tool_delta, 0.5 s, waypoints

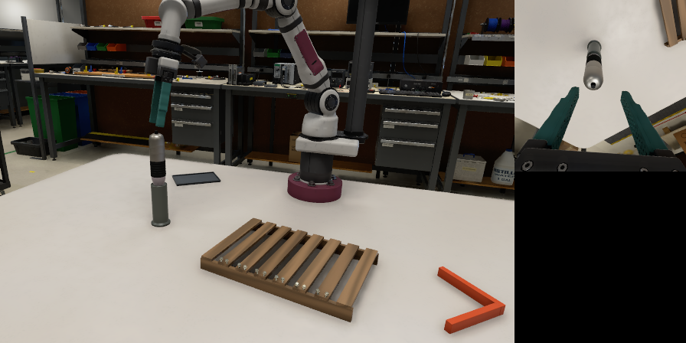R -227 161 861, -16 98 -14, 44 -5 -89, 62. Camera 428, 1 31 95, 100 -3 0

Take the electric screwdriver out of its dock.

R523484611505503492500
